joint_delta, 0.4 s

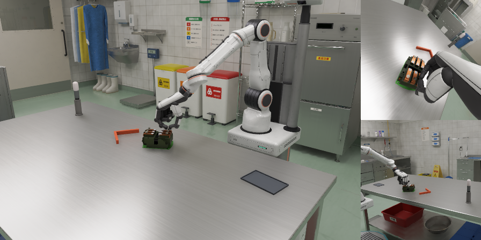R joints 17 1 123 -57 45 70, 527 -227 74, 2 2 -100, 40 -92 -1, 0, tips 24 54 155, 26 78 157, 9 62 101, -14 57 90, -30 56 81. Torso joints 348. Base. Camera 1534 720 598, -72 -62 -33, -65 76 -1

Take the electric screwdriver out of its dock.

R503487494512514473501t500499500i499502500m500500503r500500503l500499501 B500500500
